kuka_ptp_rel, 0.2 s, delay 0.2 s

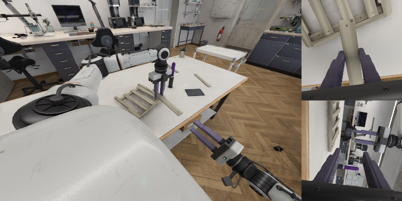R joints 77 14 -122 77 50 42 116, 450 172 899, 0 100 -1, 0 1 100, 50. L joints 71 72 -66 93 84 -97 -71, 449 451 909, 0 1 -100, 100 0 0, 33. Torso joints 340. Base. Head 55 42. Camera 118 69 1316, 43 61 -67, 82 -57 0

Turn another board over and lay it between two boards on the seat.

R: PTP_REL {A1 -0.68, A2 -2.17, A3 0.85, A4 -1.54, A5 0.34, A6 -1.06, A7 0.05}
L: PTP_REL {A1 -0.02, A2 0.01, A3 -0.01, A4 -0.05, A5 0.01, A6 0.03, A7 -0.06}
L: GRIP(22.5)
